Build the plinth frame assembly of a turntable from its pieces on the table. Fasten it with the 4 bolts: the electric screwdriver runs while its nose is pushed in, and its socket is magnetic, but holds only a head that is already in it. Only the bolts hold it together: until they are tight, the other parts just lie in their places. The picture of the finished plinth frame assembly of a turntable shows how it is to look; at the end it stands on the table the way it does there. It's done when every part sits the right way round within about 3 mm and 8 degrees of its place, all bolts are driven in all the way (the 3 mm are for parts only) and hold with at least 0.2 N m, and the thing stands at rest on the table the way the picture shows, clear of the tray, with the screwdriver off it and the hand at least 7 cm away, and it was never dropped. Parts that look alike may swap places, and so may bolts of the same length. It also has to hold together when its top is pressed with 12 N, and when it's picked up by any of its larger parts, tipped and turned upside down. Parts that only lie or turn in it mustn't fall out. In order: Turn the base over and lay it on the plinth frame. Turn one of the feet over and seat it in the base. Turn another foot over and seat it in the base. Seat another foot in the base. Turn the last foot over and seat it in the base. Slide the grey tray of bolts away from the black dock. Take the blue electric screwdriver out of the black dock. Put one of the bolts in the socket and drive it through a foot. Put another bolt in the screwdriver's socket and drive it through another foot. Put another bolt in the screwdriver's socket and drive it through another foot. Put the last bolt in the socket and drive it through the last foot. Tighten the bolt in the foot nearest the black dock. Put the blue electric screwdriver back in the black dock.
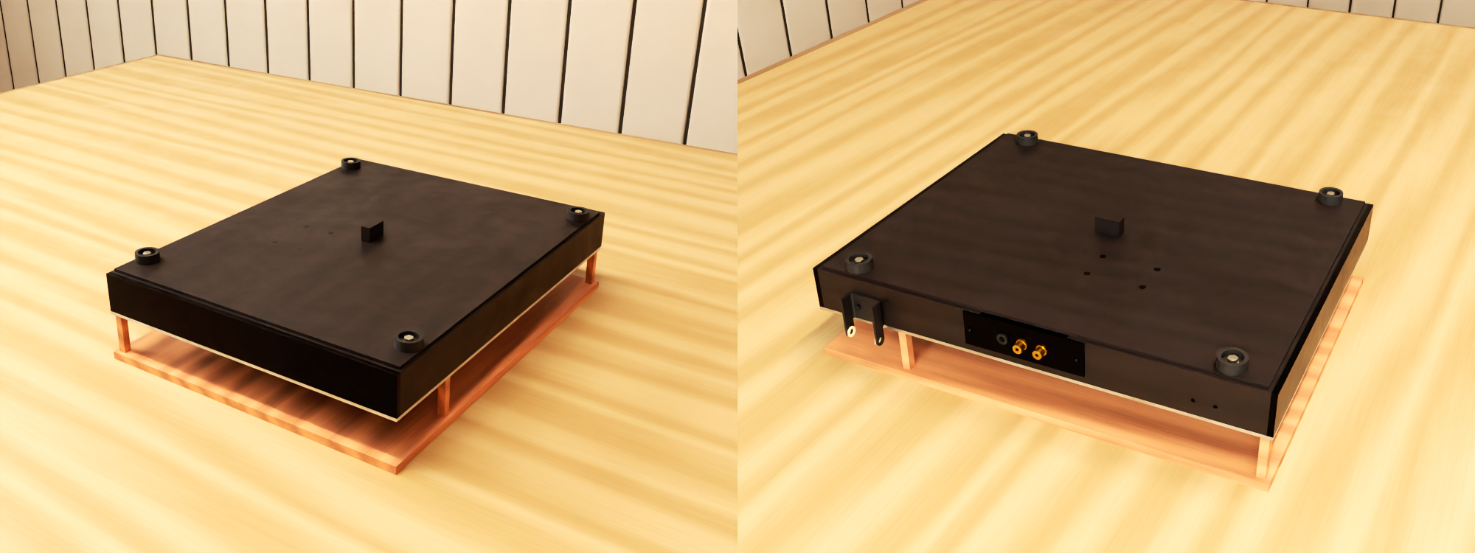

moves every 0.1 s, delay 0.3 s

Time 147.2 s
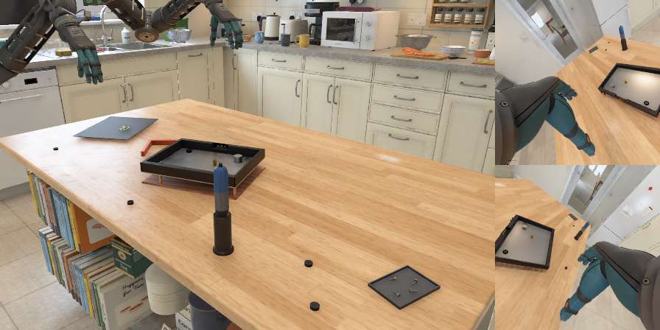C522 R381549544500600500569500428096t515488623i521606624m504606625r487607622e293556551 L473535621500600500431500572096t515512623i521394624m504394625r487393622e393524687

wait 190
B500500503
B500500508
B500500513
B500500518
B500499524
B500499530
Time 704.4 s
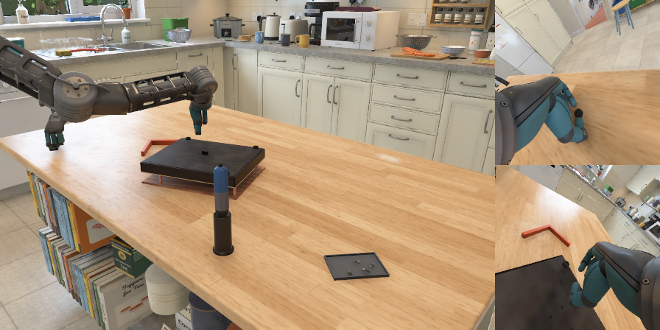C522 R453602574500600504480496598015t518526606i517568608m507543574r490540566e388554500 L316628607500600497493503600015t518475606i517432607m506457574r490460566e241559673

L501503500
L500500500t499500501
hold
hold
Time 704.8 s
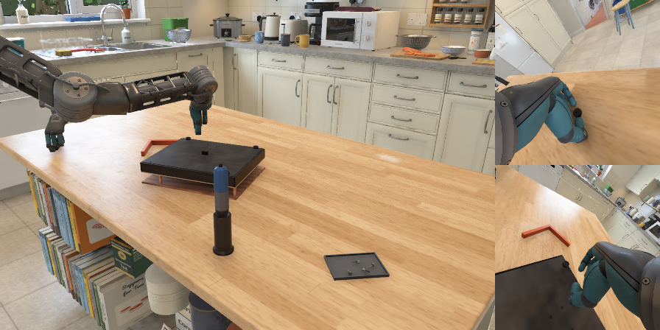C522 R453602574500600504480496598015t518526606i517568608m507543574r490540566e388554500 L316629607500600497493503600015t518475605i517432607m506457574r490460566e241559672

hold
hold
Lt499500501
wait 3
Lt500498500i500502500
L501501500t500497499m500500499r500500499
Lt500497499i500503499m501500497r500500497
Lt500497499i500503499
L500500500t500497499m500500497r500500497
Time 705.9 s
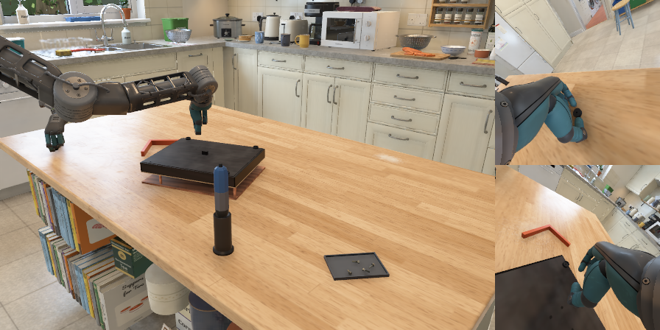C522 R453602575500600504480496598015t518526606i517568608m507543574r490540566e388554500 L316628607500600497493503600014t517474606i517433607m506457574r490460566e241559672

Li500502500m500500497r500500497
Lt500498500i500502500m500500497r500500497
Lt500498500i500502500m500500497r500500497
Li500502500m500500497r500499498
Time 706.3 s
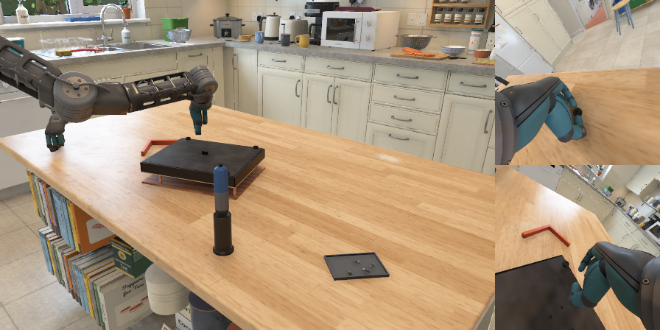C522 R453602574500600504480496598015t518526606i517568608m507543574r490540566e388554500 L316629607500600497493503600008t517470605i518436607m506457571r490460562e241559672

Lt501498500i501502500m500500497r500499498
Lt501498500i501503500m500499498
Lt500497499i500503499m500499498r500499499
hold
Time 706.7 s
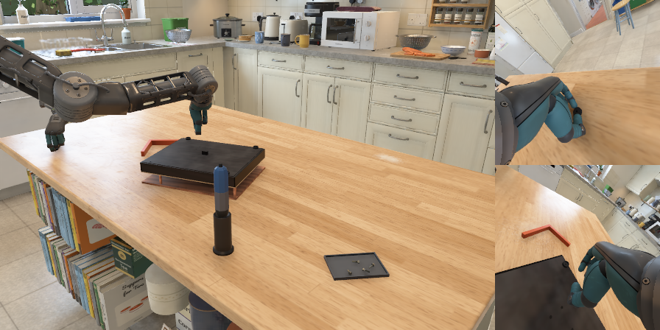C522 R453602574500600504480496598015t518526606i517568608m507543574r490540566e388554500 L316629607500600497493503600005t517468605i518437607m506457567r490460559e241559672

Lt500497499i500503499r500499499
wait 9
L500500499
L500499499
L499496499
L499493500
L500489500t501497499
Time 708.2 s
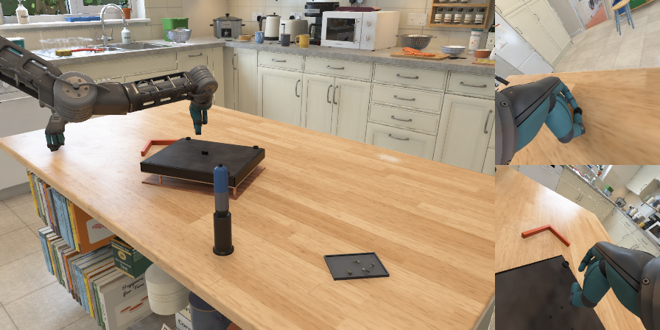C522 R453602575500600504480496598015t518526606i517568608m507543574r490540566e388554500 L316628607500600497493503600004t517467605i518439607m506456564r490458557e241559672

L501486500
L500486500
L500489500i501503499
L500493500t500497499
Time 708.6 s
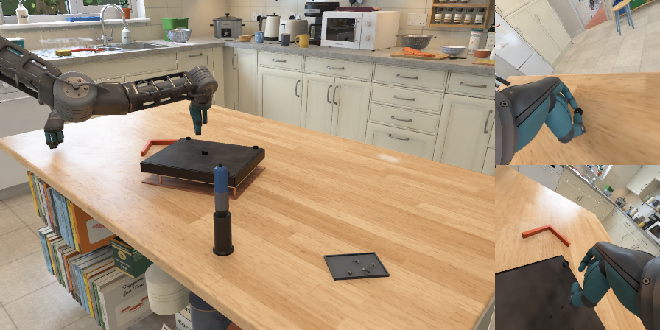C522 R453602574500600504480496598015t518526606i517568608m507543574r490540566e388554500 L316626607500600497493503600004t517467605i518439607m506456564r490458557e241558673

hold
hold
Lt500496499
hold
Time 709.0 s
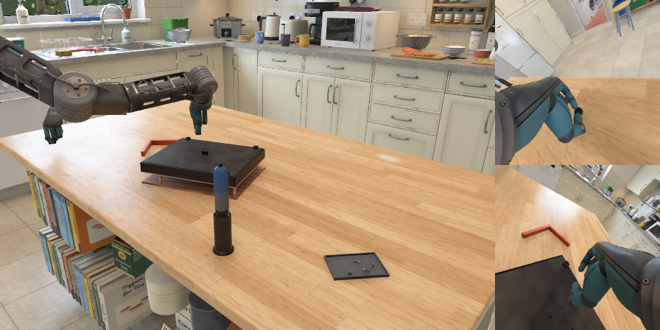C522 R453602574500600504480496598015t518526606i517568608m507543574r490540566e388554500 L316621607500600497493503600004t518466606i519439607m506456564r490458557e241557674

hold
Li500504498
hold
hold
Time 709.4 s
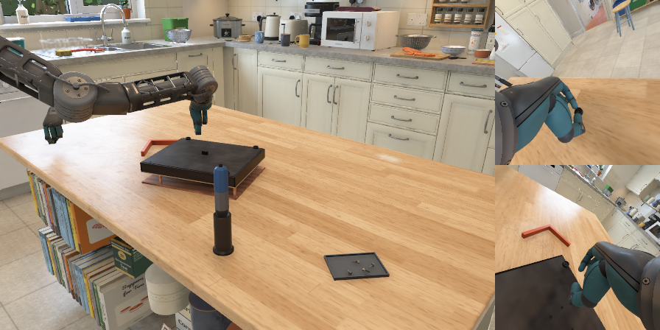C522 R453602574500600504480496598015t518526606i517568608m507543574r490540566e388554500 L316621607500600497493503600003t518466606i519439608m506456564r490458557e241557674

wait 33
Lt500496498
hold
hold
hold
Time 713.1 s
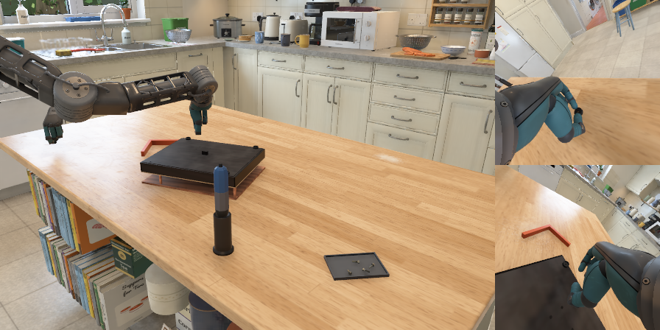C522 R453602574500600504480496598015t518526606i517568608m507543574r490540566e388554500 L316621607500600497493503600003t518466606i518439608m506456564r490458557e241557674

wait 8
R499500500 L500500500499500501500
R497498502502500502500 L502498501498498502500
R493495504504501504500i500501500 L505496502497496503500
R488491506507502507500 L509493503496494505500
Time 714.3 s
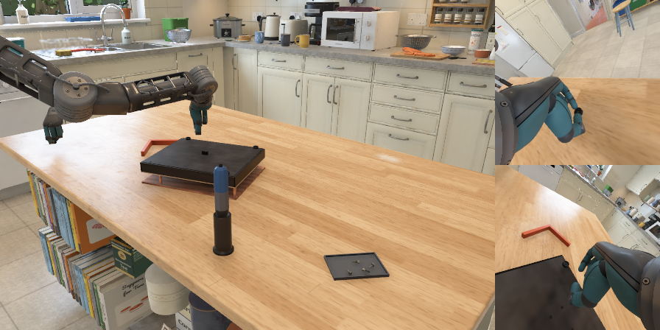C522 R453602574500600504480496598015t518526606i517568608m507543574r490540566e388554500 L316621607500600497493503600003t517466606i518439608m506456564r490458557e241557674

R484489508509503509500t499499500 L512491504494491507500
R480487510511503512500 L516489505492488509500
R477486513512503513500 L517487505491487510500
R476485513513504514500 L518487506491486511500
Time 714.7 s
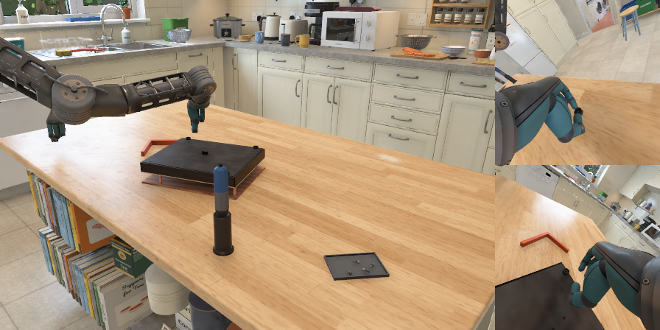C522 R449599577493599511482488598016t518526606i517569608m507543574r490540566e387555499 L318619607495600492487507599003t517466606i518439608m506456564r490458557e242557674

R477483512514504514500 L518487506491486511500
R478483511514504514500 L518487506491486511500
R478483512514503514500t500499500 L517487506491486511500
R477485513513503514500 L517488506491486511500
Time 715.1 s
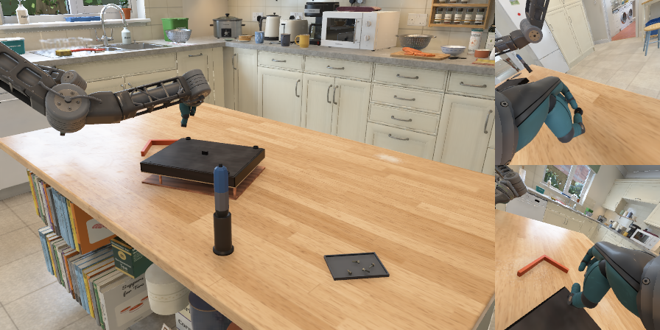C522 R439593582477593528491469595017t517525606i517569608m507543574r490540566e383560497 L325614609483596478467516593003t517466606i518439608m506456564r490458557e245558674

R476487513513504514500i499501500 L516488504490486511500
R475488514513504514500 L516488503490486511500
R475487514514504514500i500501500 L516489503491486510500
R475486514514503513500 L517489504491487510500
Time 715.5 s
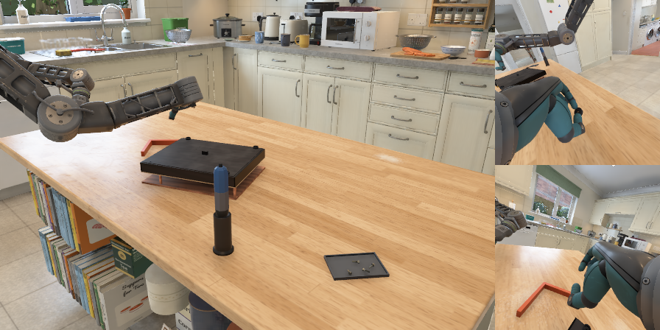C522 R429586588461580546503451587017t517524606i517569608m507543574r490540566e378567496 L332608611475589462446520582003t517466606i518439608m506456564r490458557e248559673

R475487514514503513500 L518489504491487511500
R475487514513504514500 L517488504491486511500
R476487514513504514500e475517504 L516488504491486511500
R475487514513504514500 L514487505491486511500
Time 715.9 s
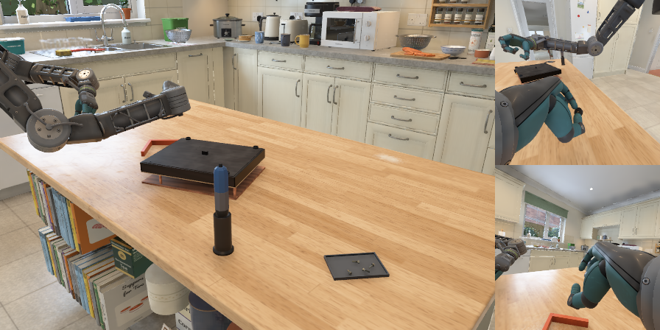C522 R419579594451561562518438576018t517524606i517570608m507543574r490540566e369574496 L338603612471578445429521567003t517466606i518439608m506456564r490458557e250560672

R476486515514504514500 L515487504491486510500t500496498e500497502
R476485515514504514500 L515487504491486510500i501504499
R475485514514503513500 L515489505491486511500
R476486513513503513500e472512508 L515488505490486511500
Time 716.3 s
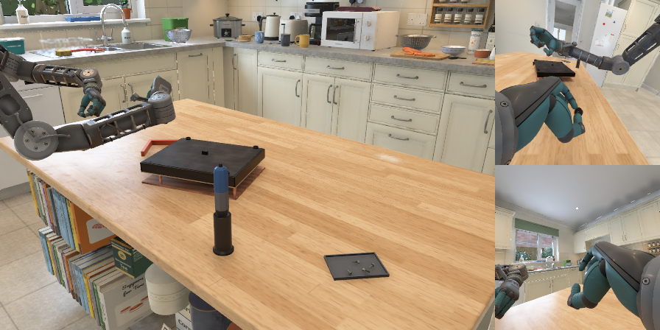C522 R410574600445542573533431564018t517524606i517570608m507543574r490540566e359582498 L344598613471567432416517552003t517466606i518439608m506456564r490458557e251561672

R477487514512503512500e478508501 L515488505490486511500
R477490517510503510500e486505497 L514488504491486510500
R478493520507502507500e492502498 L514488504491486510500
R482497521504501505500e497501501 L514488504491486511500t500497498
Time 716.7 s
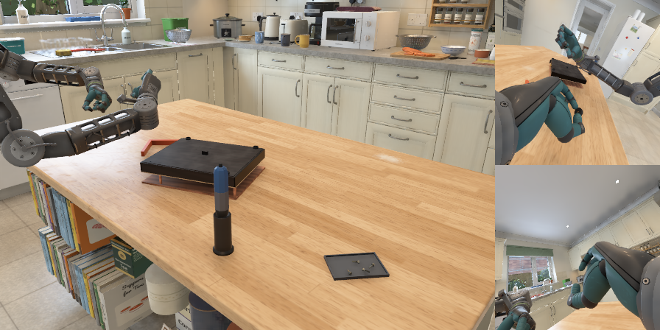C522 R399566606444513582551428547018t517524606i517570608m507543574r490540566e346587502 L351592614478552417405507530003t517466606i518439608m506456564r490458557e251560672

R486499519 L516488504491486511500
R491500514 L517488504491486511500
R494499509 L516488504491486511500i500504498
R498500504 L514488505491486511500
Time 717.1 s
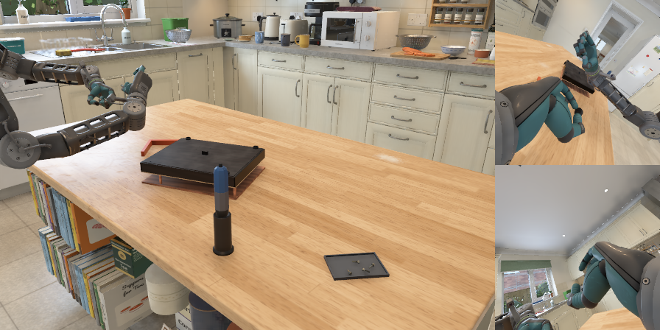C522 R391563614445501584559429539018t517524606i517570608m507543574r490540566e342589502 L358587615488538408401495510003t517466606i518439608m506456564r490458557e250559673

L513488505491486510500
L514487504491486510500
L514486502490486511500
L513487502490486511500
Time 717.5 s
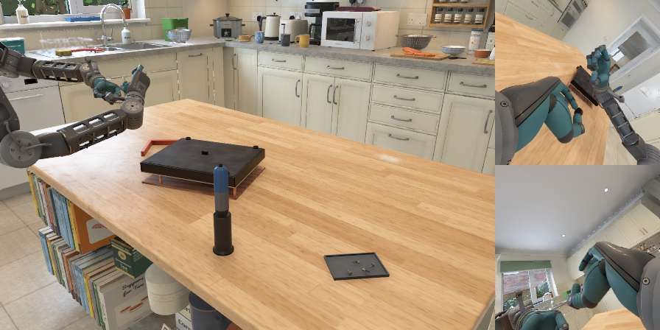C522 R388563618445500584559429539018t517524606i517570608m507543574r490540566e342589504 L365581617502525403402479493003t517466606i518439608m506456564r490458557e250558674

L513487502491486511500
L514488503491486511500e505481511
L515487503491486511500
L514488504491486511500
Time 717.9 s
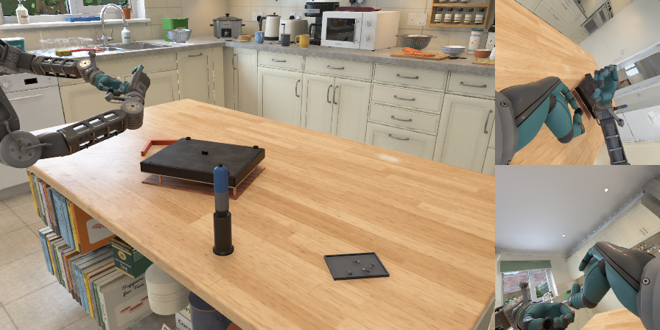C522 R389563618445501584559429539018t517524606i517570608m507543574r490540566e342589504 L371575618518513403410463478003t517466606i518439608m506456564r490458557e251554676

L514488502491486511500
L514488501491486511500
L514487501491487510500t501497499i501504497
L514488501492488509500
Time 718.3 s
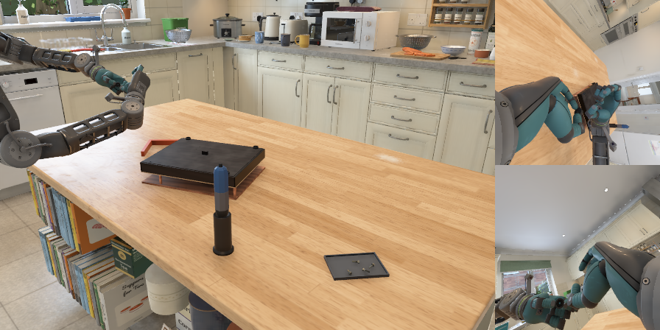C522 R389563618445501584559429539018t517524606i517570608m507543574r490540566e342589504 L377570620536505407422447467003t517466606i518439608m506456564r490458557e253546681

L512491500493490508500
L508494499495493505500
L505496500497496503500t500496499
hold
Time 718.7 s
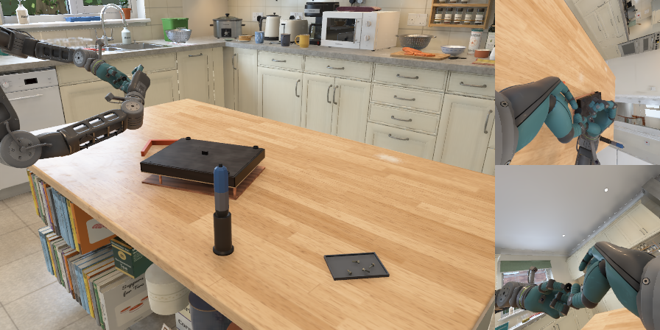C522 R388563618445500584559429539018t517524606i517570608m507543574r490540566e342589504 L383565620551501414436433462004t517467606i518440607m506456564r490458557e258540683

L501499500
Lt500496498
hold
Li500503499
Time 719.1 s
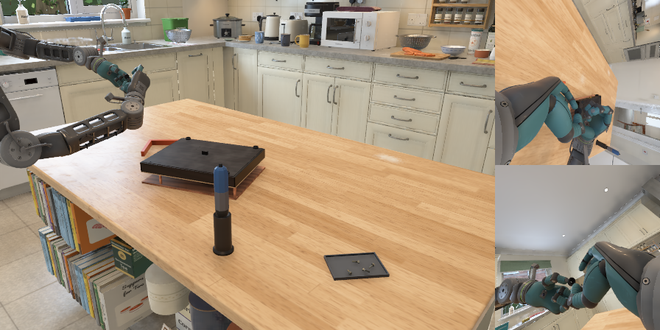C522 R388563618445501584559429539018t517524606i517570608m507543574r490540566e342589504 L385563620555500417441429461003t517467606i518440607m506456564r490458557e260541682

hold
hold
hold
hold
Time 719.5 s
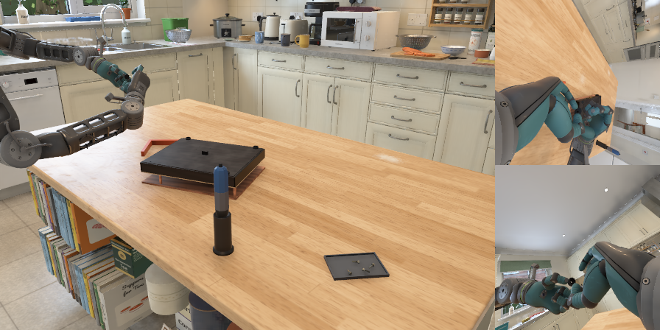C522 R388563618445501584559429539018t517524606i517570608m507543574r490540566e342589504 L385563620555500417441429461003t517466606i518439608m506456564r490458557e260541682

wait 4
R500500501
R499499502
R497499505
R495500508 Li501504498
R494501509
R495500509
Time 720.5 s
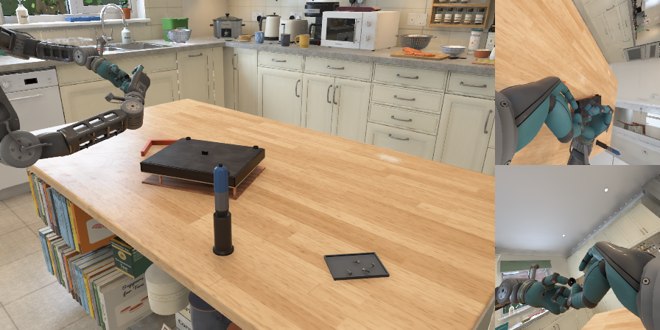C522 R388563618445501584559429539018t517524606i517570608m507543574r490540566e342589504 L385563620555500417441429461003t517466606i518439608m506456564r490458557e260541682

R496500508
R497500506
R497501505
R498501503
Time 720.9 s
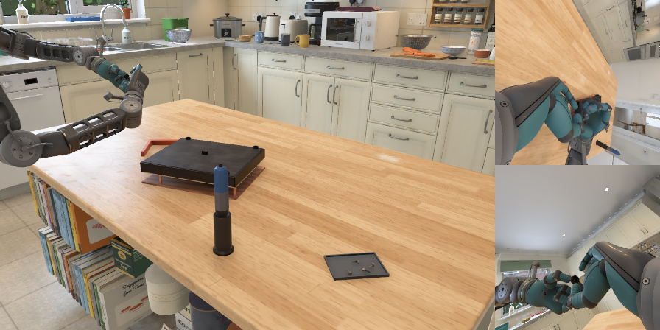C522 R386563621445500584559429539018t517524606i517570608m507543574r490540566e341589506 L385563620555500417441429461003t517466606i518439608m506456564r490458557e260541682

R499501502
R500500501
Rt500505500i500495500
hold
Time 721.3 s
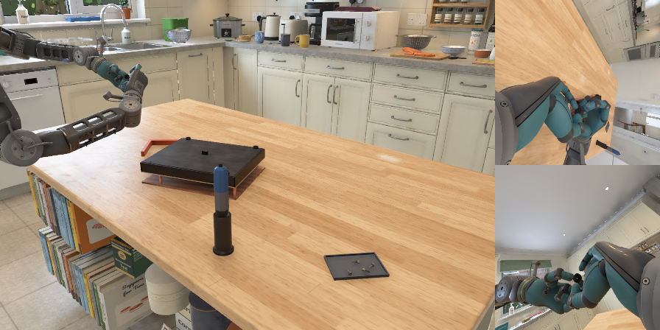C522 R385563623445501584559429539018t517524606i517570608m507543574r490540566e340589508 L385563620555500417441429461003t517466606i518439608m506456564r490458557e260541682

Rt501504500
Ri500498500
Rt500498499i500498499
Rt500501499i501496499m500500497r500500497 Lt501497499
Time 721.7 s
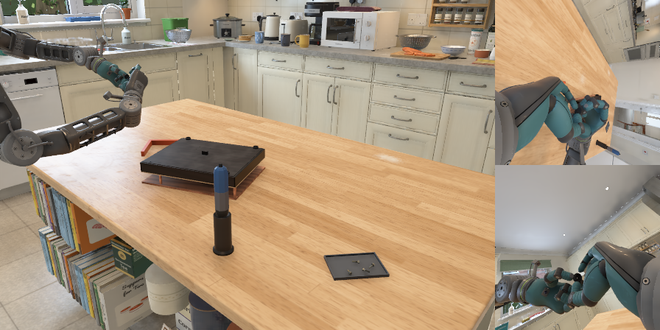C522 R385563624445501584559429539012t517528606i517566608m507543574r490540566e340589508 L385563620555500417441429461003t517466606i518439608m506456564r490458557e260541682

Rt500502499i501496499
Rm500500497r500500497
Rt500502500i500497500m500500497r500500497
Rt500502500i500497500m500500497r500500497
Rt500503500m500500497r500500497
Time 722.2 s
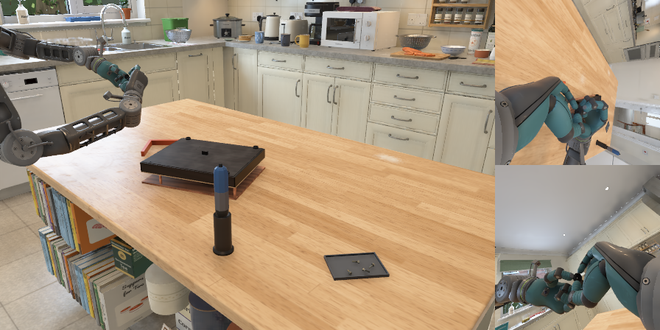C522 R385563624445501584559429539010t517529606i518563607m507543572r490540564e340589508 L385563620555500417441429461003t517466606i518439608m506456564r490458557e260541682

Ri500497499m500500497
Rt501503499i501496499m500500497r500501498
Rm500501498
Rt500503499r500501499 Li500503498
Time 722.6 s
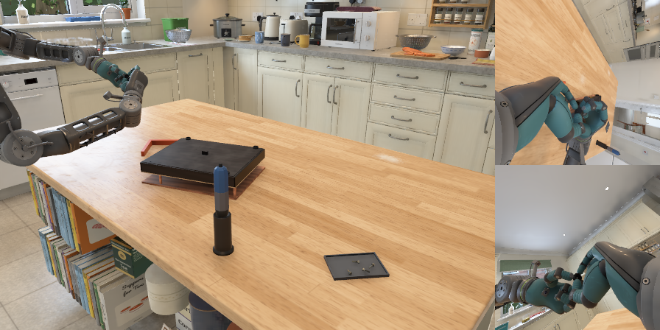C522 R385563624445501584559429539005t517532606i518560607m507543568r490540560e340589508 L385563620555500417441429461003t517466606i518439608m506456564r490458557e260541682

Rm500501499r500501499 Lt500496498
hold
hold
hold
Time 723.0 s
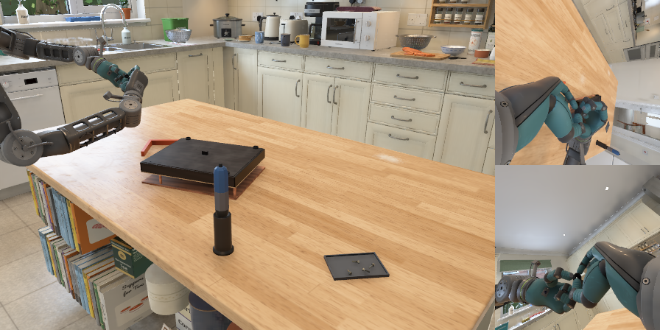C522 R385563623445501584559429539005t518533606i519560608m507544565r490541558e340589508 L385563620555500417441429461003t518466606i518440607m506456564r490458557e260541682

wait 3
Ri500495498
hold
Lt500497499i500503499
Lt500499500i500501500
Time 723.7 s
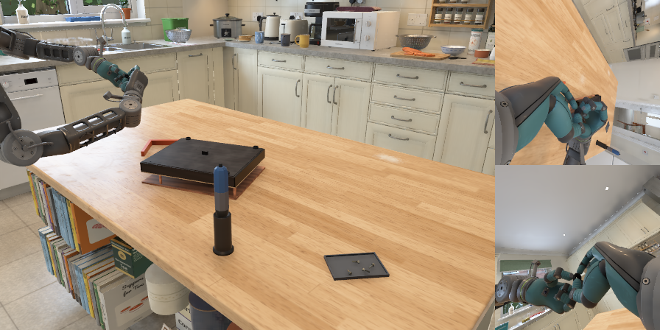C522 R385563623445501584559429539005t518533606i519560608m507545564r490542557e340589508 L385563620555500417441429461003t517466606i518439607m506456564r490458557e260541682

Lt500501500i500499500
Lt500503501i500497500
Lt500505500i500495500
Lt500507501i499494500m500501504r500501504
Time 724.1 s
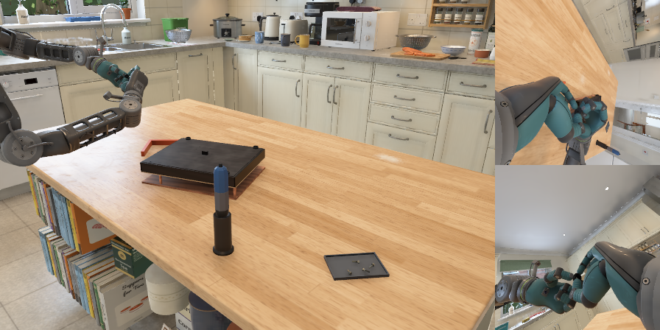C522 R385563623445501584559429539005t517533606i518560608m507545564r490542557e340589508 L385563620555500417441429461003t517466606i518439607m506456564r490458557e260541682

Li499496500m500500506r500501505
Lt500502500m500500506r500502506
Lm500500506r500501505
hold
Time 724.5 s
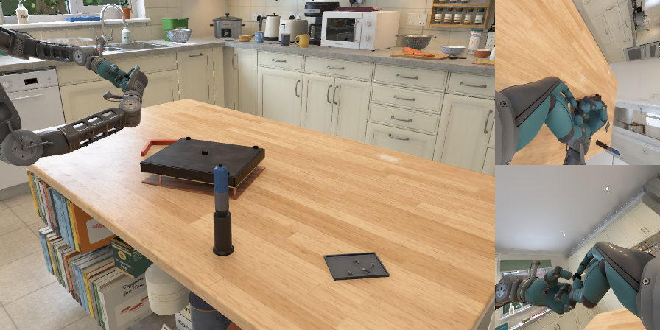C522 R385563624445501584559429539005t517533606i518560608m507545564r490542557e340589508 L385563620555500417441429461009t517470606i518435607m506456564r490458557e260541682

Lt500501500i500499500r500500502
L499500501
L498501502t500502500i500499500
L495500507i500499500
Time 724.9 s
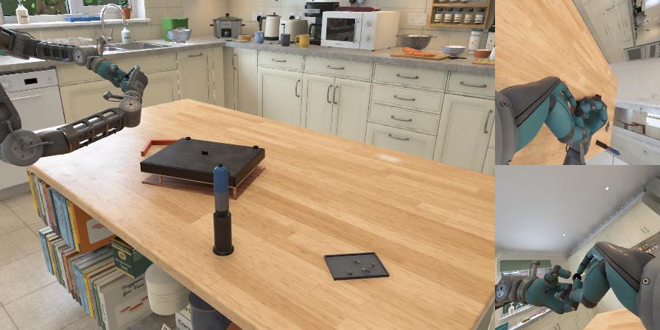C522 R385563624445501584559429539005t517533606i518560608m507545564r490542557e340589508 L385563620555500417441429461013t517473606i517432607m506456573r490460565e260541682

L491500512
L487499519
L483500524e479485506
L481500527
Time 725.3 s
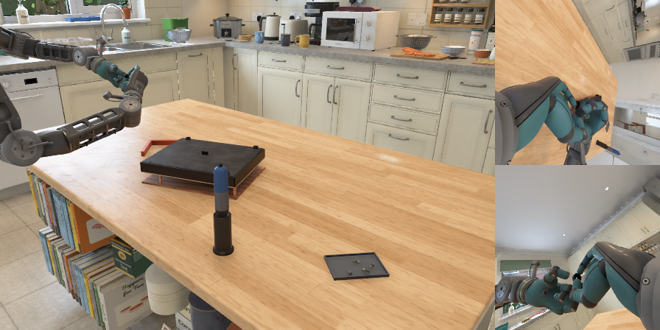C522 R385563624445501584559429539005t517533606i518560608m507545564r490542557e340589508 L385564621555500417441429461016t517475606i517431607m506456574r490460566e258541683

L481500527
L485500521
L490500514
L496500507
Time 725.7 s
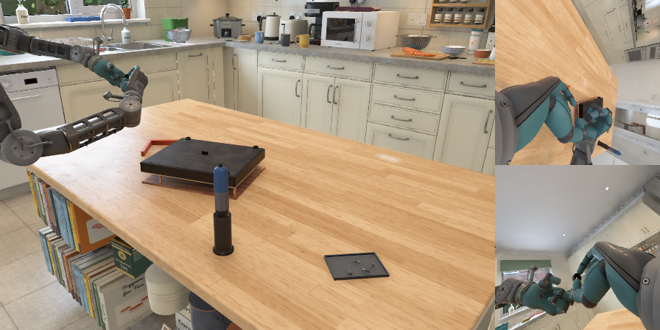C522 R385563624445501584559429539005t517533606i518560608m507545564r490542557e340589508 L378563630555500417441429461016t517475606i517431607m506456574r490460566e250536685

hold
hold
hold
hold
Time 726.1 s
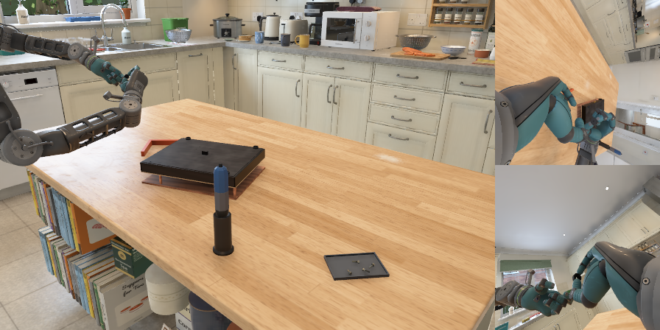C522 R385563624445501584559429539005t517533606i518560608m507545564r490542557e340589508 L374563636555500417441429461016t517475606i517431607m506456574r490460566e244534685

hold
hold
hold
Ri501495497
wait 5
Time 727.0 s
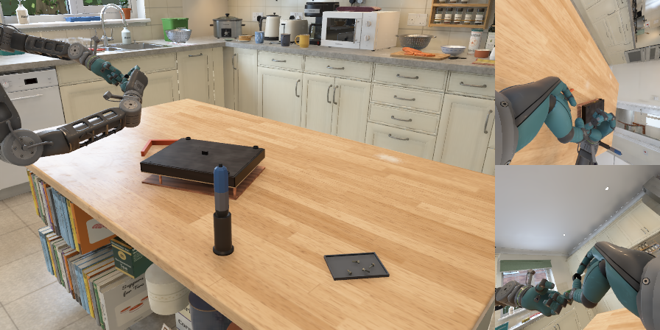C522 R385563624445501584559429539005t517532606i518560608m507545564r490542557e340589508 L374564637555500417441429461016t517475606i517431607m506456574r490460566e244534685

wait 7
R501501498500500499500e505500496
R502502495499499498500
R506504487496498495500e515497483
R509505478494497492500
R512508470491496489500
R514510466490495487500
